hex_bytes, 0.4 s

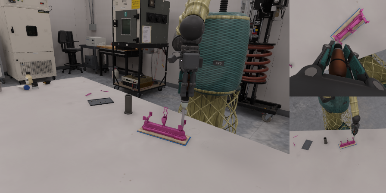R 168 210 712, 1 100 0, -5 0 100, 28. Camera 429, 1 32 95, 100 -3 0

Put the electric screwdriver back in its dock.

80980D7597FC7FB80EFEE
